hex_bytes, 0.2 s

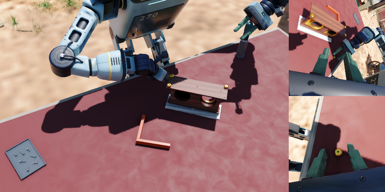R 103 939 978, 53 71 47, 66 0 -75, 44. L 387 696 966, -72 51 -46, -68 -64 36, 32. Base. Camera 1727, 0 74 67, 100 0 0

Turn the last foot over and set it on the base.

7FD80C83580080080099C800800800800800800B5E800800800
